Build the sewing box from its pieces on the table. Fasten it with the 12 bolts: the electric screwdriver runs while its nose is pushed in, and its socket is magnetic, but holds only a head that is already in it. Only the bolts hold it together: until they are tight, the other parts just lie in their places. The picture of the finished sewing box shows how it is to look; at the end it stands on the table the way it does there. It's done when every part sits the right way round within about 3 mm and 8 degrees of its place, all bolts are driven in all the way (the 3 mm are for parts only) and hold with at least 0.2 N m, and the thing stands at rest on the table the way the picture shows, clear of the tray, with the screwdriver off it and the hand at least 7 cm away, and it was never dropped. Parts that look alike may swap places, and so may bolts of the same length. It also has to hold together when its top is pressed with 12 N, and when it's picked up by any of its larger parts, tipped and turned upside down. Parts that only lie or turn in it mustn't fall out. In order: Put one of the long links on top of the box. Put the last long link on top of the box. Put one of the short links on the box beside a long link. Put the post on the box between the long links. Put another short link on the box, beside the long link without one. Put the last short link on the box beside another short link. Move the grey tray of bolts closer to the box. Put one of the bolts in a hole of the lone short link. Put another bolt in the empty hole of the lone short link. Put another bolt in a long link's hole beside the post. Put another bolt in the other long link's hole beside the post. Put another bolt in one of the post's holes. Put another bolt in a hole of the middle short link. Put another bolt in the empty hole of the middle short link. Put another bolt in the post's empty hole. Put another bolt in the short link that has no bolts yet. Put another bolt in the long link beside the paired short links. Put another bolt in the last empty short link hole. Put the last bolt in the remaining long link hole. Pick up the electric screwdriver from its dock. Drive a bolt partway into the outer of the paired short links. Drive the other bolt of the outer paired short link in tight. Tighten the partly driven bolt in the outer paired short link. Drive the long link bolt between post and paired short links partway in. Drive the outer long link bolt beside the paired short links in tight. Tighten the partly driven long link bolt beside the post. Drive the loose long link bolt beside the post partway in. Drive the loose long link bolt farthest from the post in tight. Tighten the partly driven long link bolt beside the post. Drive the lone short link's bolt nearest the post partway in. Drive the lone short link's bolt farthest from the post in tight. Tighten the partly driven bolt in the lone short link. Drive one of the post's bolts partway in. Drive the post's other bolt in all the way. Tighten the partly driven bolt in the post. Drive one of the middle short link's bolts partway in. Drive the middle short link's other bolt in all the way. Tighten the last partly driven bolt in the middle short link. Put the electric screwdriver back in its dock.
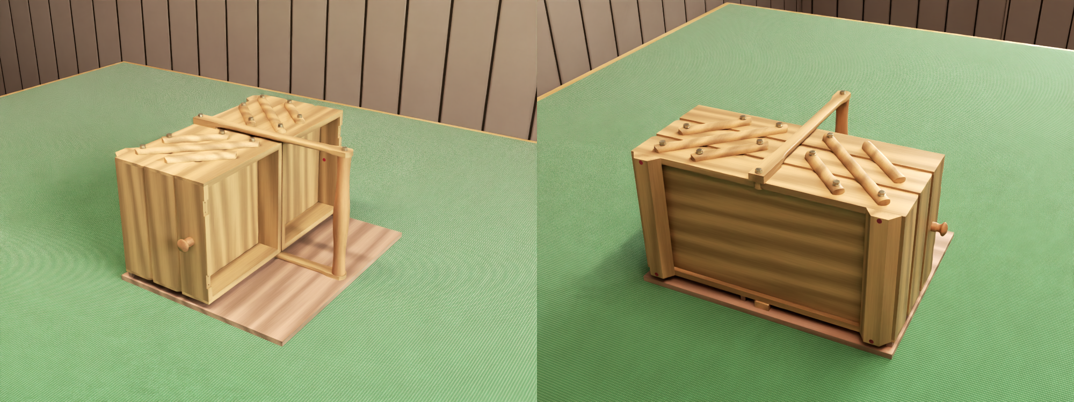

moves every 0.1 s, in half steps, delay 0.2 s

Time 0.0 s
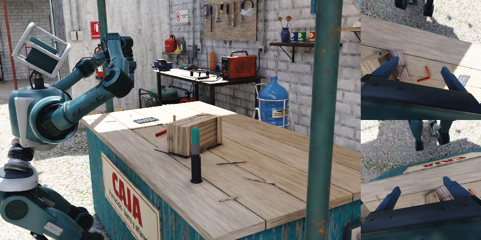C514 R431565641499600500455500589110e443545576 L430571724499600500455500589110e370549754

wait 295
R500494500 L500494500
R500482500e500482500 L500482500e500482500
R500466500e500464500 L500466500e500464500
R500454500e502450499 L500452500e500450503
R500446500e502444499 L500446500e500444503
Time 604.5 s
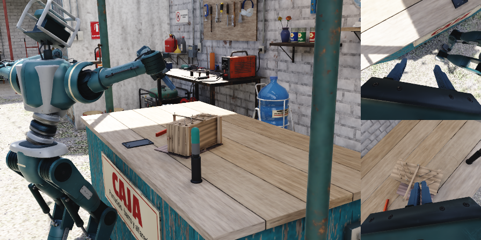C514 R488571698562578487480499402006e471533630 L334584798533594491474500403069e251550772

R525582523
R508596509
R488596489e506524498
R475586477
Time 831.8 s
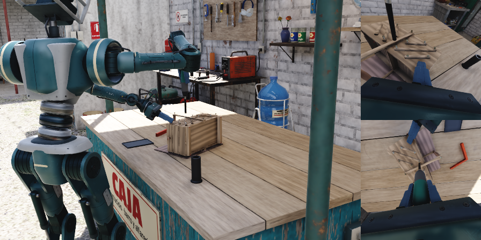C514 R504565704513599510443500582032e507532629 L486609687587546482479500402000e367561704

R493518525482500497500
R496512517487500498500
R499508508
R500504503
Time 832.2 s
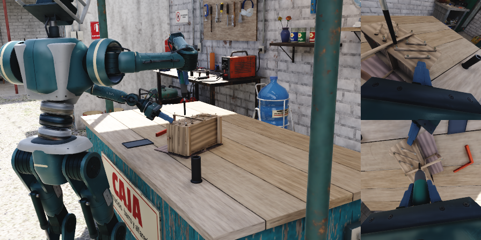C514 R503568709514599497443510582032e503532639 L486609687587546482479500402000e367561704

hold
R500502500
R500502497
hold
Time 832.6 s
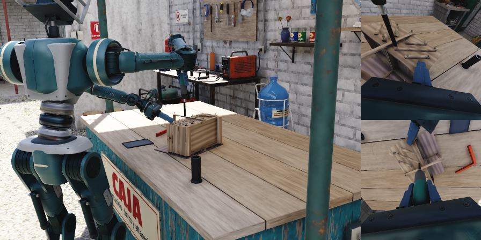C514 R503569710514599496443511582032e503532640 L486609687587546482479500402000e367561704

R500500494
R500502494498500501500
hold
R499500496
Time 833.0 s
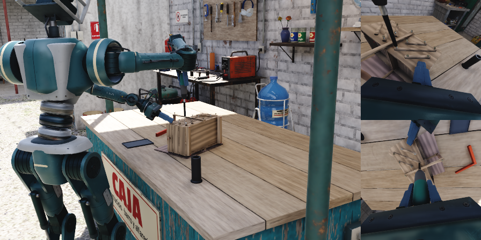C514 R503569709514599496443511582032e504532639 L486609687587546482479500402000e367561704

R499500493503500500500
R501500489506500500500
R499500487507500502500
R499500487507500502500
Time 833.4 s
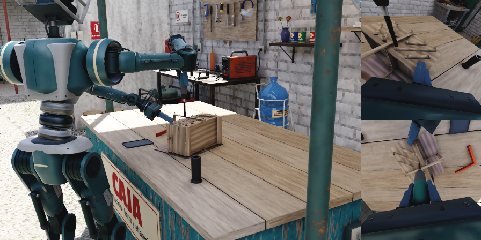C514 R503569708514599499443509582032e505533636 L486609687587546482479500402000e367561704

R501500489506500500500
R501500489507500502500
R502500490507500502500
R501500492507500502500
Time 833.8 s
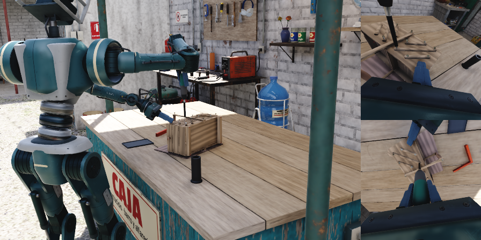C514 R503569706514599505443504582032e506533631 L486609687587546482479500402000e367561704

R500500494
R500502497503500500500
hold
hold
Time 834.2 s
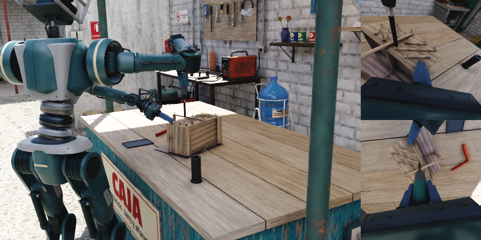C514 R503569704513599509443500582032e507533628 L486609687587546482479500402000e367561704

hold
hold
hold
hold
hold
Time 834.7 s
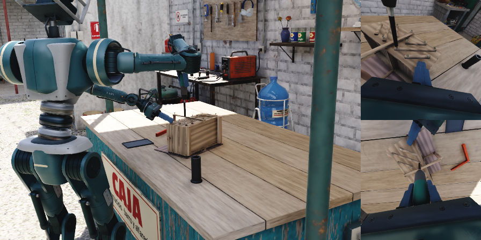C514 R503569704513599510443500582032e507533628 L486609687587546482479500402000e367561704

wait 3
R500502500500504500500
R502500499500516500500
R502500499500528500500
R502500496498536501500
R500500497498540501500
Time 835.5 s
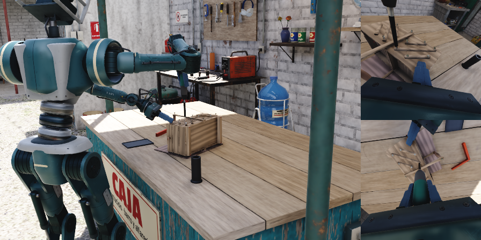C514 R503569704514599509449500586032e507533628 L486609687587546482479500402000e367561704

R500500497500540500500
R500500497500540500500
R500500497498540501500
R502500499498534501500
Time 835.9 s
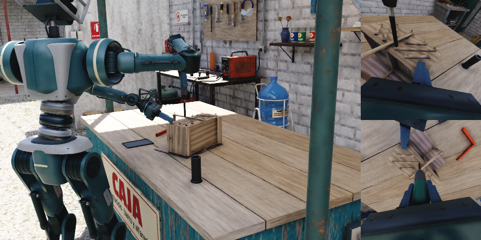C514 R503569703516599505476499597032e507534630 L486609687587546482479500402000e367561704

R500500500498520501500
R500500500497502500500
R500500500499480498500
R500500500500466500500
